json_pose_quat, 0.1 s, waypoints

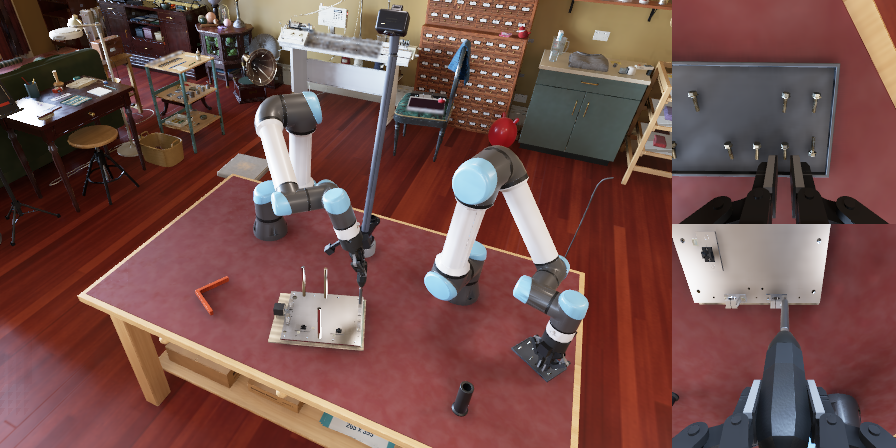R 332 118 229, -11 32 -94, -94 -34 -1, 32. L 298 740 40, 0 0 -100, 55 83 0, 10. Camera 1371 488 1252, -72 -33 -61, -42 91 2
{"right": {"position": [0.332, 0.118, 0.229], "rotation": [0.100, -0.807, 0.566, 0.136], "gripper": 0.032}, "left": {"position": [0.298, 0.740, 0.040], "rotation": [0.000, 0.289, 0.957, 0.001], "gripper": 0.010}}

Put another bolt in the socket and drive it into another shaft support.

{"right": {"position": [0.332, 0.118, 0.226], "rotation": [0.104, -0.806, 0.566, 0.139], "gripper": 0.022}, "left": {"position": [0.297, 0.739, 0.040]}}
